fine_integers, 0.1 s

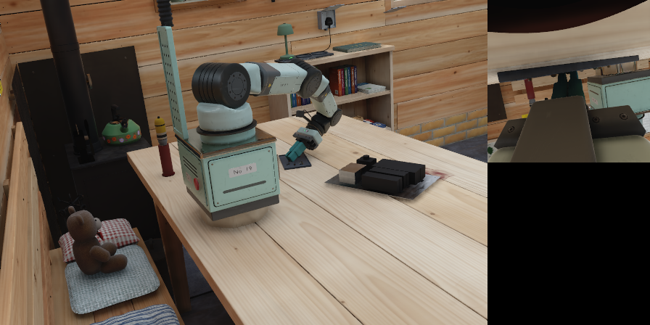R 327 281 21, -85 -18 -50, 21 -98 0, 6. Camera -417 -1296 622, 32 89 -33, 92 -37 -11
32713,28143,2115,26238,2739,-15111,609

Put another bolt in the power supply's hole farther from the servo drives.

32731,27815,2721,26301,2675,-15040,39
